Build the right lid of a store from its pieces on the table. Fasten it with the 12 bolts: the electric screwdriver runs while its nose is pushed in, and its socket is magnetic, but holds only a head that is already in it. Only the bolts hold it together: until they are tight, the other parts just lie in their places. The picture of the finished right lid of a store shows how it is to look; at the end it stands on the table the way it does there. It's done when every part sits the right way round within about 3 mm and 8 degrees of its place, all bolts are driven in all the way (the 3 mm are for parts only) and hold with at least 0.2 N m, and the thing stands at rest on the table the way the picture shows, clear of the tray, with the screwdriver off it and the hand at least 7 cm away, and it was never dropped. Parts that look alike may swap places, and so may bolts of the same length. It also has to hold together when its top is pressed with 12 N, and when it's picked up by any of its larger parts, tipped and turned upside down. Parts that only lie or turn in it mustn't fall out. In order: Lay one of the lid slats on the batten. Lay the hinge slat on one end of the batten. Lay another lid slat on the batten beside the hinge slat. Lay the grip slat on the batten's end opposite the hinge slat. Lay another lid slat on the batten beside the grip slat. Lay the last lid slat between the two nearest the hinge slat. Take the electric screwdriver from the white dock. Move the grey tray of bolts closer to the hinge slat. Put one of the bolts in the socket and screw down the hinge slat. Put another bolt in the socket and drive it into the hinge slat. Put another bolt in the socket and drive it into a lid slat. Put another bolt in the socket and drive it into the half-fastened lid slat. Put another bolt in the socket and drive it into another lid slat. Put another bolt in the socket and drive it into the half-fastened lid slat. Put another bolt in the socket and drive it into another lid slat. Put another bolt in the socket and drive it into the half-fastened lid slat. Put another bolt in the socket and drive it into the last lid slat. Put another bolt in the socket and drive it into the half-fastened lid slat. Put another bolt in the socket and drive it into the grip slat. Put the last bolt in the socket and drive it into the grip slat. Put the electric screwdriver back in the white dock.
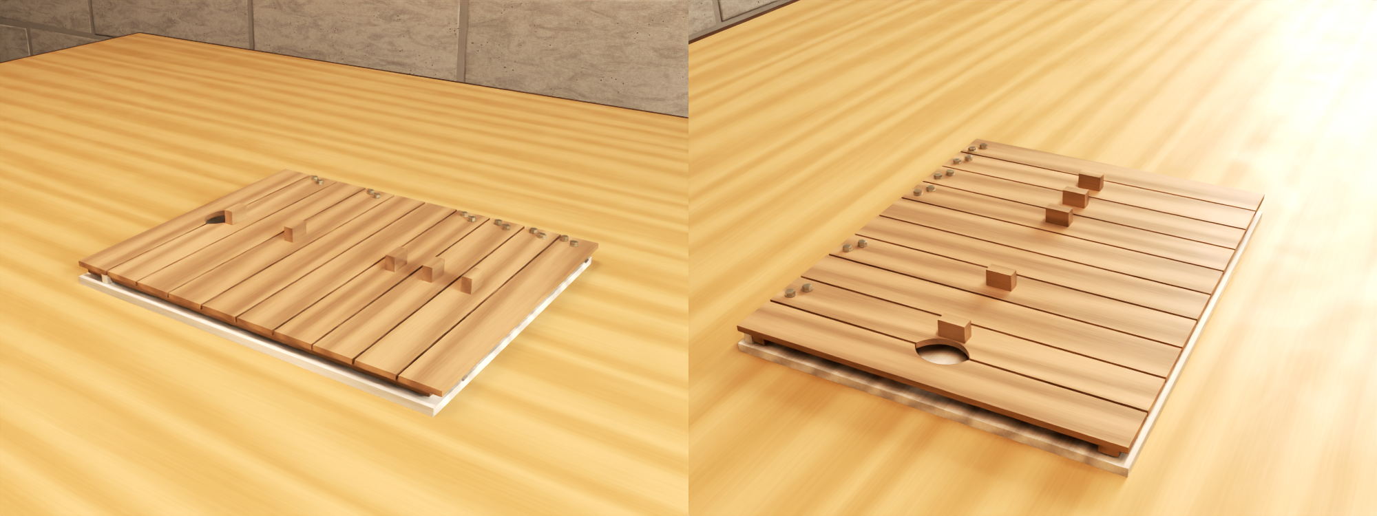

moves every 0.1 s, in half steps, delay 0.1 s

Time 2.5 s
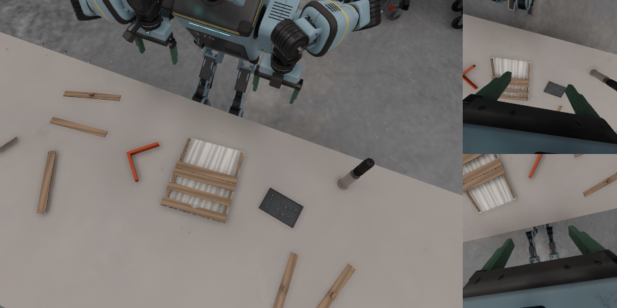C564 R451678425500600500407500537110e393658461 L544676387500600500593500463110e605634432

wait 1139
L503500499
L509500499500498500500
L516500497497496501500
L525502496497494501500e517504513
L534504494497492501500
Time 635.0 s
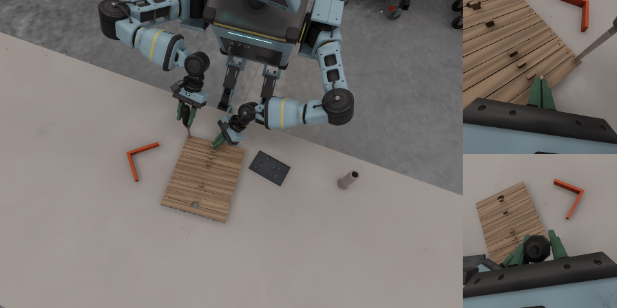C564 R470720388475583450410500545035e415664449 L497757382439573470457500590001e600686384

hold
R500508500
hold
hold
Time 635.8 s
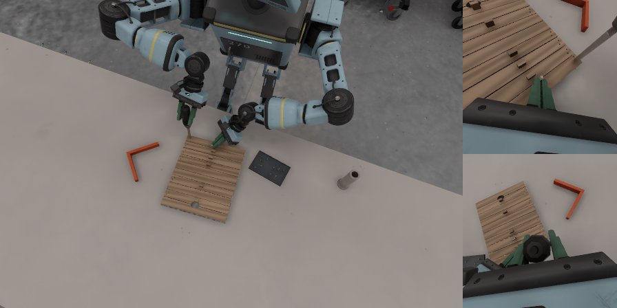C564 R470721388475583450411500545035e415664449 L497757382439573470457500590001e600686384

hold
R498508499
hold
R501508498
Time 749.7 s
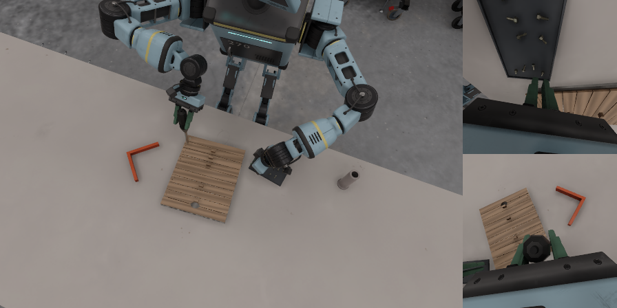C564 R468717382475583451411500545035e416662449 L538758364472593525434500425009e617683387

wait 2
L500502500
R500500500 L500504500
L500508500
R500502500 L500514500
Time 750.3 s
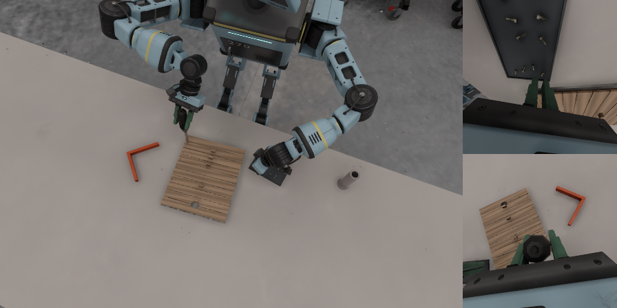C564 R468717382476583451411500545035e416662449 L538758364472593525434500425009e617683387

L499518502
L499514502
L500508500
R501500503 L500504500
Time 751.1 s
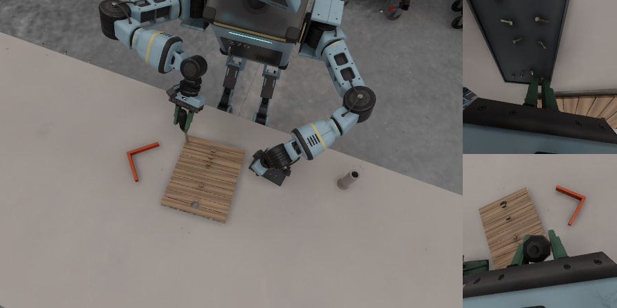C564 R468718382475583451411500545035e416663449 L538761364472593525434500425009e616685386

hold
R500500500
hold
R500500500
L500502500500500500491
hold
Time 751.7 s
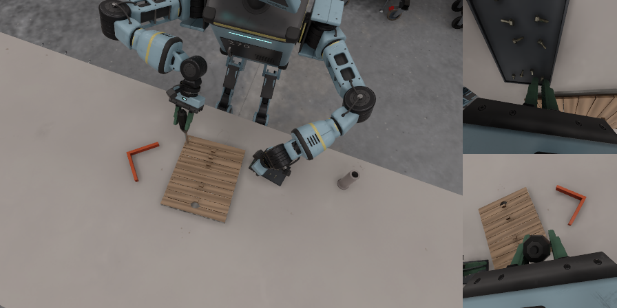C564 R468718382476583451411500545035e416663449 L538761364472593525434500425009e616685386

hold
hold
hold
L500494500
L500484500e500484500
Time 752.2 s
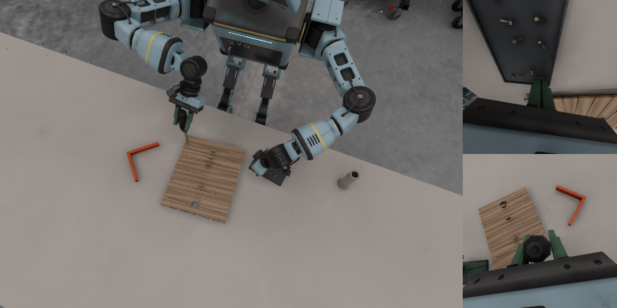C564 R468718382476583451411500545035e416663449 L538761364472593525434500425001e616685386

L500474500
L499474502
L499484502
L500494500
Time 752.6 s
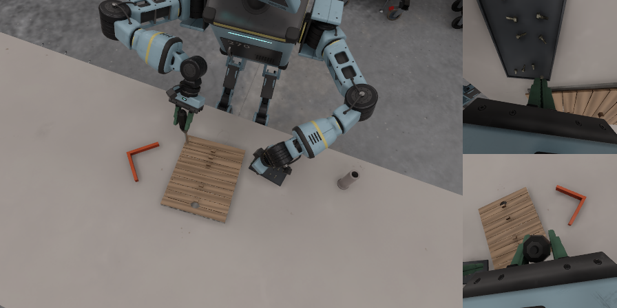C564 R468718382476583451411500545035e416663449 L538757364472593525434500425001e617682387

hold
hold
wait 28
R502502501
hold
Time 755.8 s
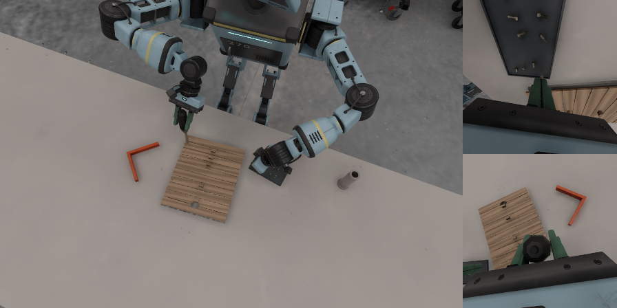C564 R468718382475583451411500545035e416663449 L538756364472593525434500425001e617682387

R501502503
hold
R500500500
hold
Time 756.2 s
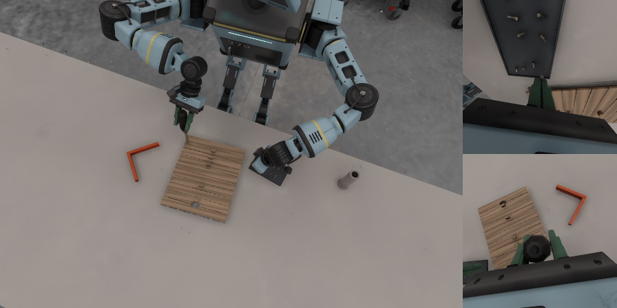C564 R468719382475583451411500545035e416663448 L538756364472593525434500425001e617682387

R500500500
hold
R502500501
R502500501
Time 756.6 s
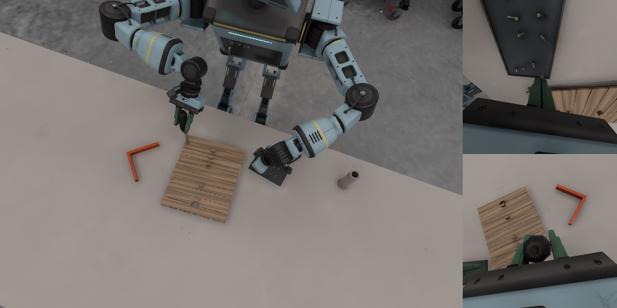C564 R468719382475583451411500545035e416664448 L538756364472593525434500425001e617682387

hold
hold
hold
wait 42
R500502500 L497494501499502502500
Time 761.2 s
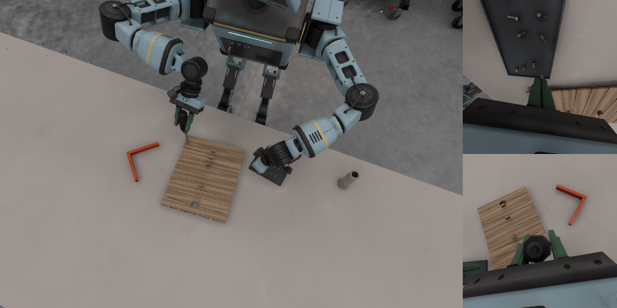C564 R468719382475583451411500545035e416664448 L538756364472593525434500425001e617682387

R499504502 L492488504497506503500
R499508502 L479488509488518510500
R500512500 L460494517476534519500
R500510500 L447498521469544527500
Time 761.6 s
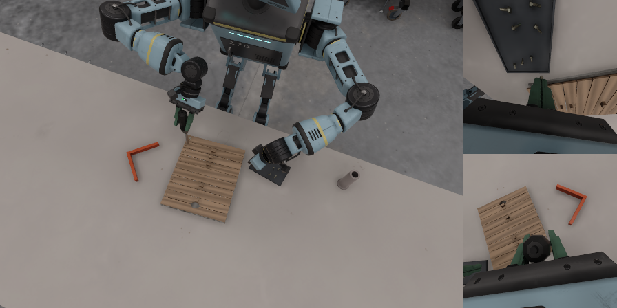C564 R468720382475583450411500545035e416664448 L535754365469593522427492432001e617681387

R500510500 L442498525465548530500e498506499
L442498525462550527500
L439496526460550526500
L439498526459550525500
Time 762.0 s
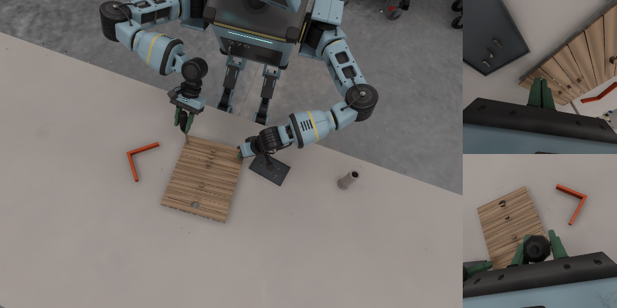C564 R468720382475583450411500545035e416664448 L522754370457590510413462469001e617682386

L439498526455548524500e482504497
L439498526454546521500
L439496526453546519500
L441500527451546516500
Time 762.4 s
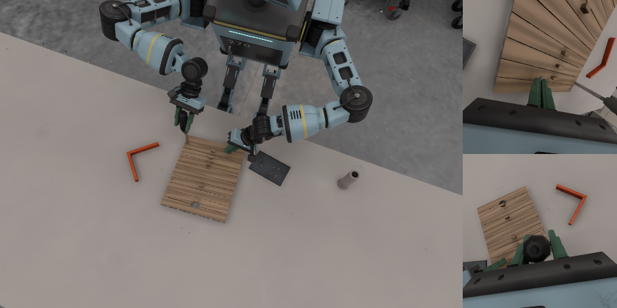C564 R468720382475583450411500545035e416663448 L509753376445583499418445516001e613684386

R500508500 L442498525448544515500
L442496525446542514500
L440496524446540512500
L442496525445538509500
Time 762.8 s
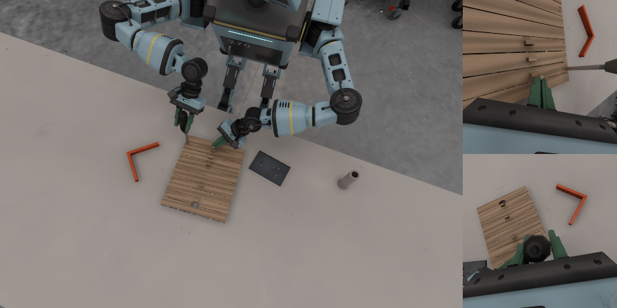C564 R468720382475583450411500545035e416664448 L496753381434574488436454561001e606686385

R500510500 L442494525441536508500
L444494524441534508500
L446496525446530508500
L457504518457522505500
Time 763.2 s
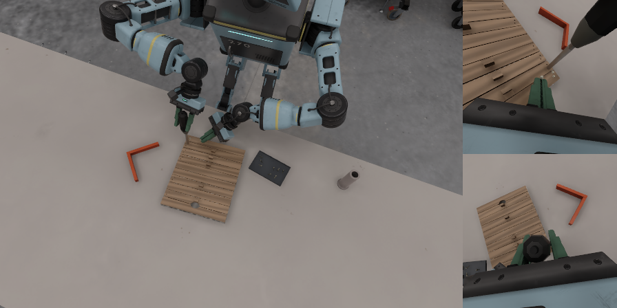C564 R468720382475583450411500545035e416664448 L483752387426563477458484590001e597692385

L473514509473514503500
L488522504487508501500
L496524500
L500520500
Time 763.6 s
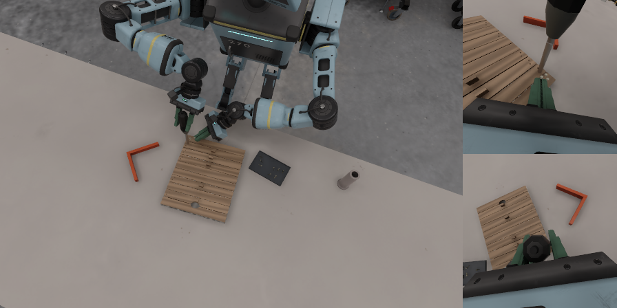C564 R468720382475583450410500545035e416664448 L478755389423557473468500595001e591697386

L500512500
R498510499
R498510499 L501508498501500498500
hold
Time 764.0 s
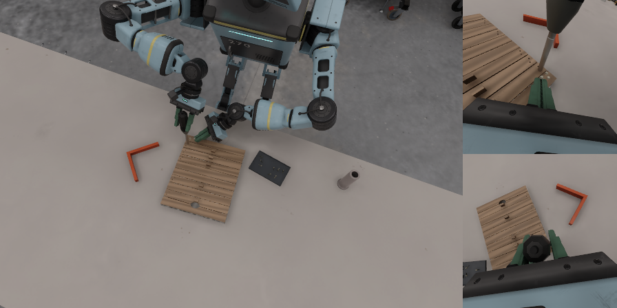C564 R468721382475583450410500545035e416664448 L478756389422557473468500595001e591700386

hold
hold
hold
hold
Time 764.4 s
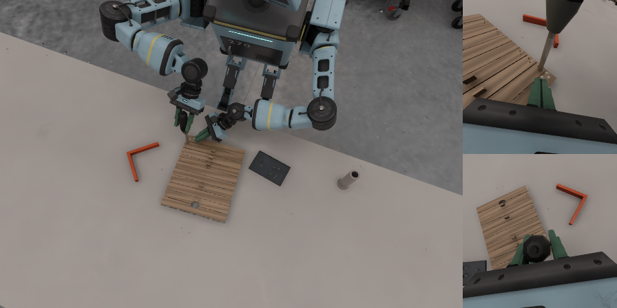C564 R468721382475583450410500545035e416664448 L478756389422557473468500595001e591699386

R500508500
hold
hold
hold
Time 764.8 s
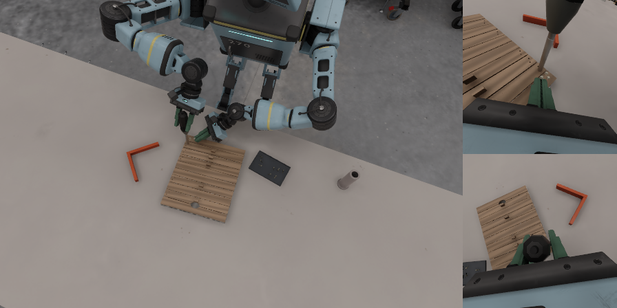C564 R468721382475583450410500545035e416664448 L478756389422557473468500595001e591699386

R500510500
hold
hold
hold
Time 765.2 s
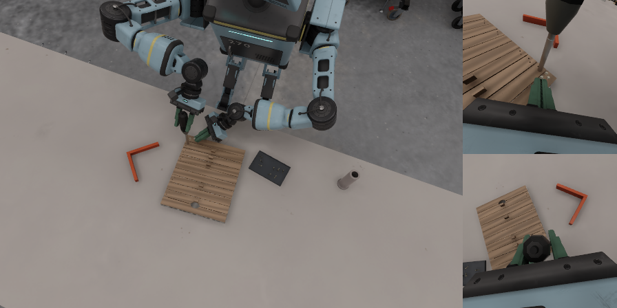C564 R468721382475583450411500545035e416664448 L478756389422557473468500595001e591699386

hold
hold
hold
R498504499
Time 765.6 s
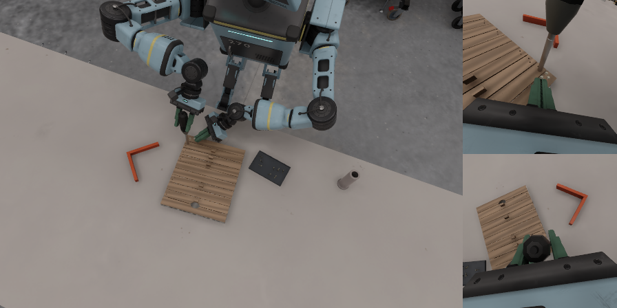C564 R468721382475583450410500544035e416664448 L478756389422557473468500595001e591699386

R498496499
R500486500
R500478500
R500466500
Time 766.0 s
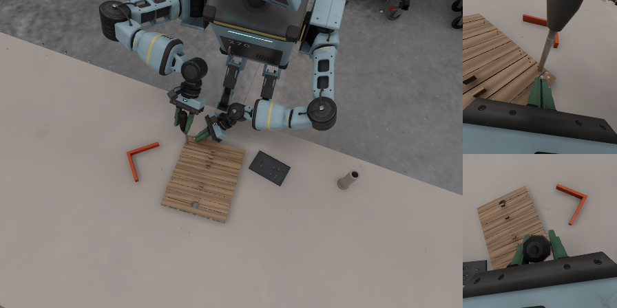C564 R468719382475583451410500545035e416664448 L478756389422557473468500595001e592699386

R500468500
R500480500
R500492500
hold
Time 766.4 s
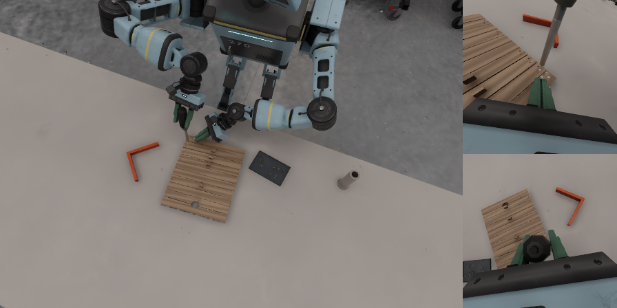C564 R468714382476584451411500545035e416661449 L478756389422557473468500595001e591699386

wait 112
R500490500 L502502501
R502480501 L501496498
R511468504 L497484497500496500500
R521460506 L491472495501490503500
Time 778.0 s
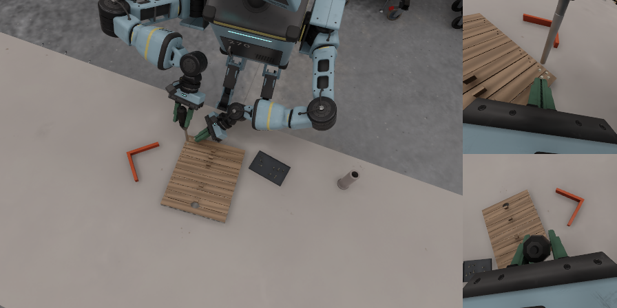C564 R468712382475584451411500545035e417660449 L478756389423557473468500595001e591699386

R524464509 L491474497501490503500
R521478508e514480497 L494484498500494500500
R513490505 L496490499500496500500
L498492499
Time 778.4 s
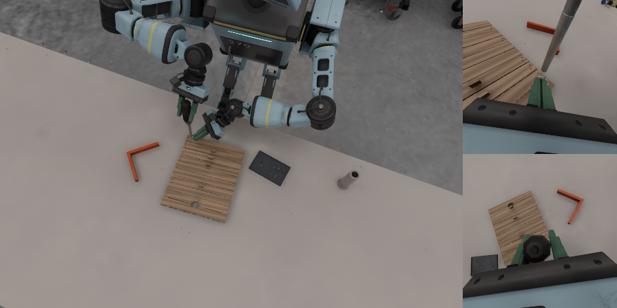C564 R473706383476583451410500545035e419656448 L476751388424557469462500593001e590697386

hold
hold
R500498500
L502500501
L500500500
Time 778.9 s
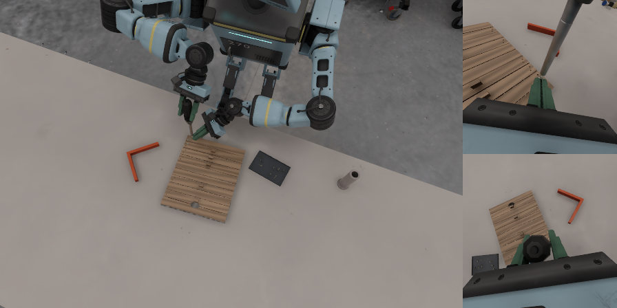C564 R473705383475584451411500545035e420656448 L476750388424557468461499592001e589697386

L500500500
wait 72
L500496500
L500492500
L500488500
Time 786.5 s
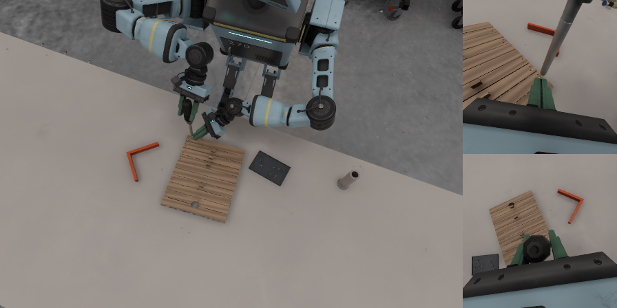C564 R473705383475583451411500545035e420656448 L476750388424557468461499592001e589697386

L500490500
L500494500
L500496500
L500496500
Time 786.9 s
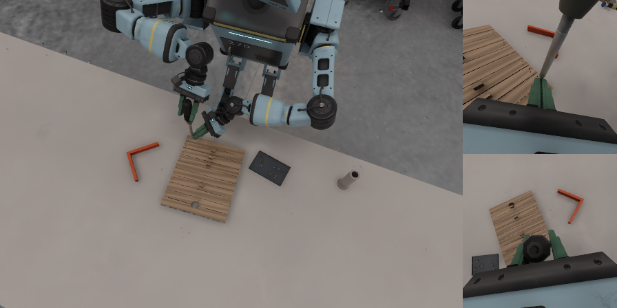C564 R473705383475583451411500545035e420656448 L476748388424557468461499592001e589695385

hold
L502498501
hold
L500498500
hold
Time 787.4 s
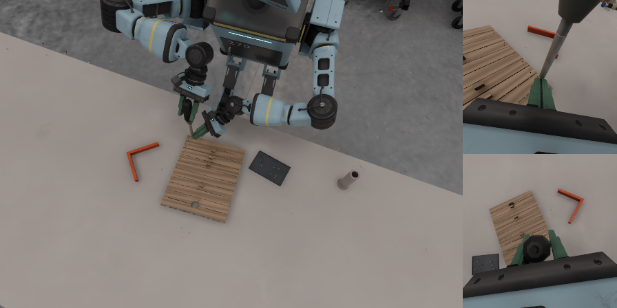C564 R473705383476584451411500545035e420656448 L476748387424557468461499592001e590695385

L498498499
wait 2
L499500502
hold
L501500503
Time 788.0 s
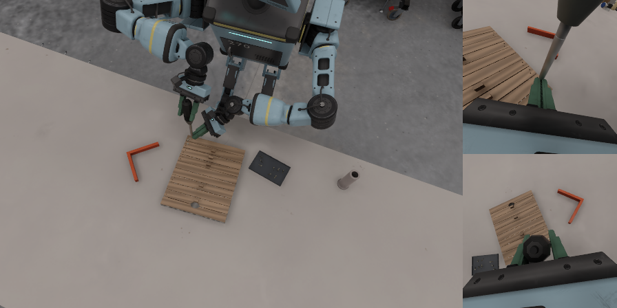C564 R473706383475583451411500545035e420656448 L476747387424557468461499592001e589695385

L502500501
hold
hold
hold
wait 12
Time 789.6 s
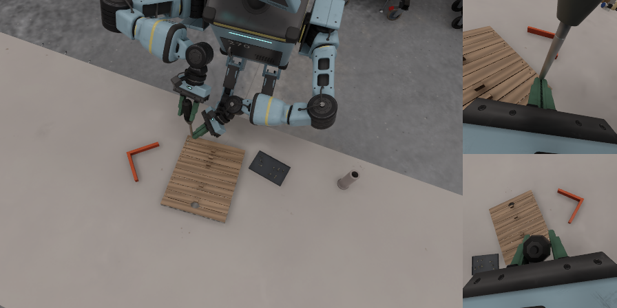C564 R473706383476584451411500545035e420656448 L476747387424556468461499592001e589695385

hold
hold
hold
hold
hold
hold
hold
hold
hold
hold
hold
hold
hold
hold
hold
hold
hold
hold
hold
hold
hold
hold
hold
hold
hold
L500502500
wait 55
L500502500500500500514
L500502500500500500511
hold
hold
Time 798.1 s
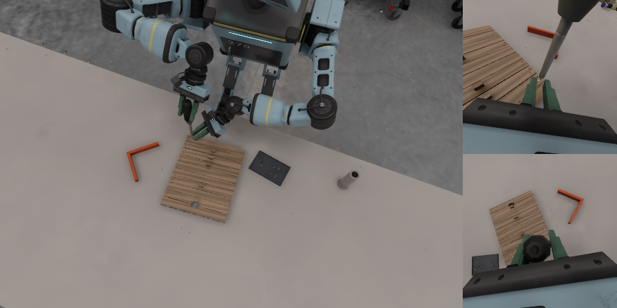C564 R473705383475583451411500545035e420655448 L476748387424556468461499592014e590695385

hold
L507500503
L517502506
L536504507506494500500
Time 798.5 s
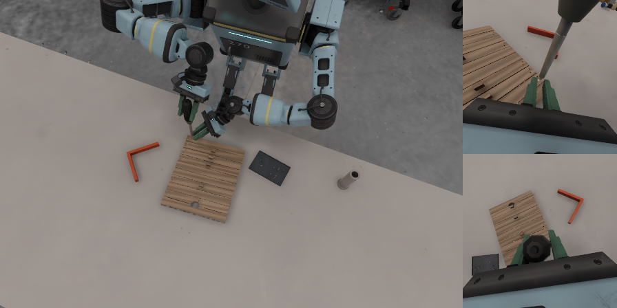C564 R473705383475583451411500545035e420655448 L477748388424556468461499592012e590695385

L556506504513484499500
L565506492525470496500
L562506478536456496503e534498500
R496502499 L560504471540446496500
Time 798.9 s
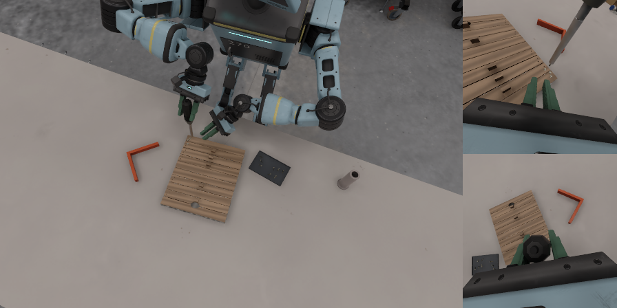C564 R473705383476583451410500545035e420656448 L487749388428561465451491586012e598696385

R489508494 L561506469543444495500
R478518490 L561506469544446495496
R470526484 L561506469543446495495
R470530484 L560506471543446495500
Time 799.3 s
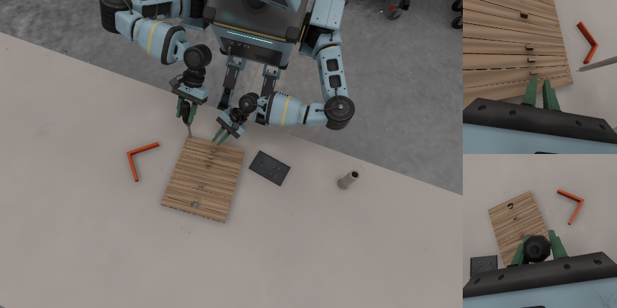C564 R471708382476584451410500545035e418657449 L500750382445574461421469553011e605696386

R478528490 L561506474542444496500
R489522496 L561506474542444496500
R496520500 L561506474543446495500
R499514502 L558506475543446495500
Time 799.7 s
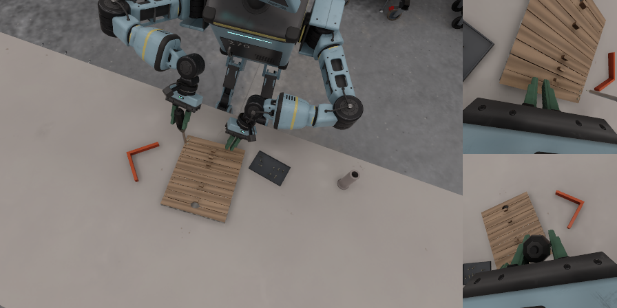C564 R466714379475583451411500545035e416661450 L514751376462587468408462505010e611696386

R500508500 L561506474542444496503e530494505
R502502501 L560504476542446496500
L560502476544446497496
L560502476544446495500
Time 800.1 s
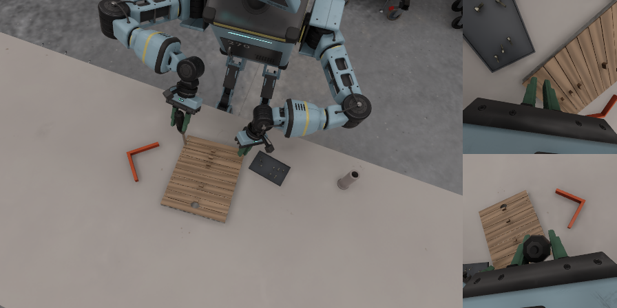C564 R466717380476584451411500545035e416663449 L527752371475595485415470457013e618696388

L560502476544448495500
L553506479540454496500
L543516482531460497500
L526522488520474499500
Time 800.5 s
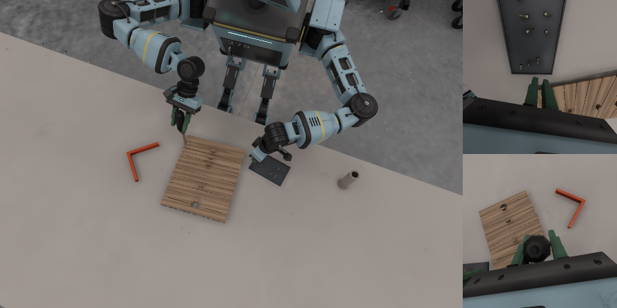C564 R466717380476584451410500545035e416663449 L539753366479597508438492422009e623697390

L510526495509490499500
L503518499
L500508500
hold
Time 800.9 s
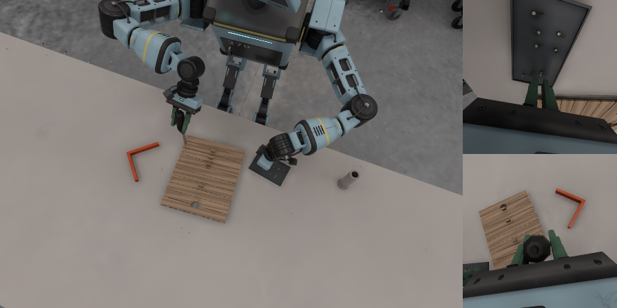C564 R466717380475584451411500545035e416663449 L543758365478597514448501415009e624700390

L499500502500500500500
hold
L500500500
hold
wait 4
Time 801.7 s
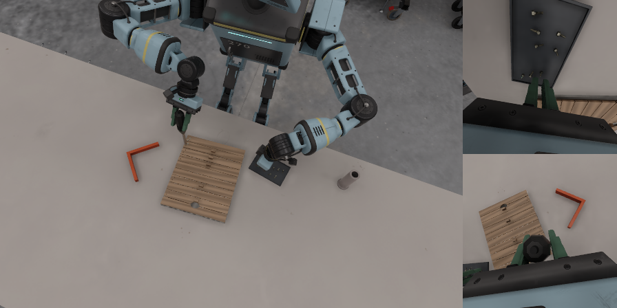C564 R466717380476584451411500545035e416663449 L543758365478597514448501415009e624700390

hold
hold
hold
hold
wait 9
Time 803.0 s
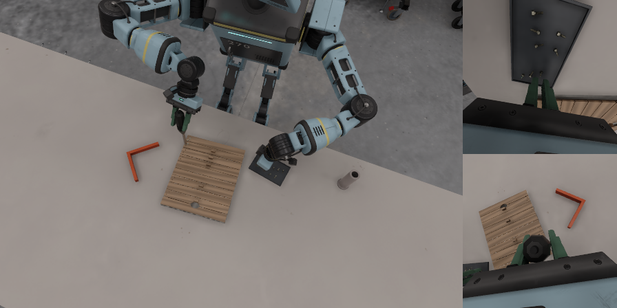C564 R466717380475584451411500545035e416663449 L543758365478597514448501415009e624700390

hold
hold
hold
hold
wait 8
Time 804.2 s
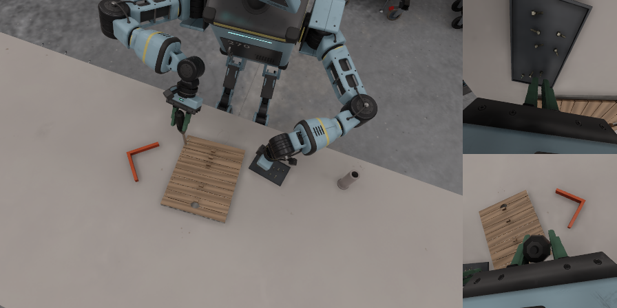C564 R466717380475584451411500545035e416663449 L543758365478597514448501415009e624700390

hold
hold
hold
hold
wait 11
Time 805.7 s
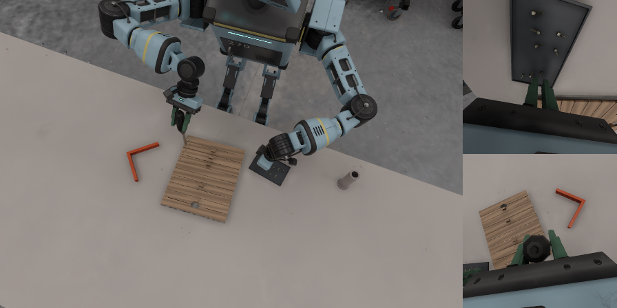C564 R466717380476584451411500545035e416663449 L543758365478597514448501415009e624700390

hold
hold
hold
hold
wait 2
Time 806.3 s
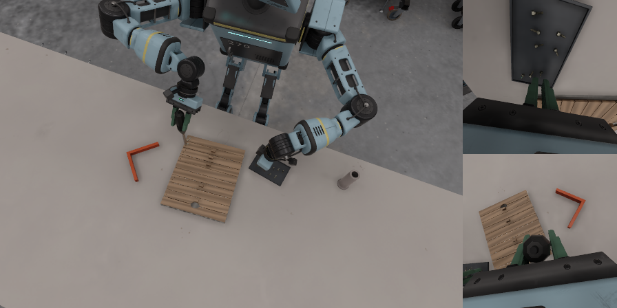C564 R466717380475584451411500545035e416663449 L543758365478597514448501415009e624700390

hold
hold
hold
hold
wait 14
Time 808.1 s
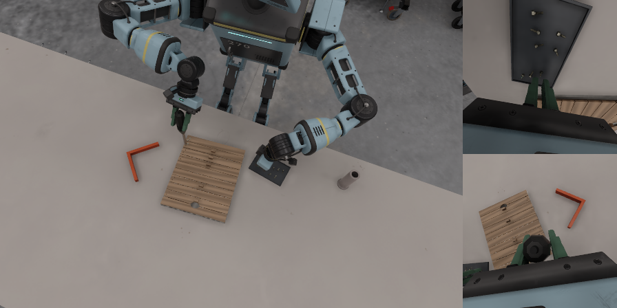C564 R466717380476584451411500545035e416663449 L543758365478597514448501415009e624700390

hold
hold
hold
hold
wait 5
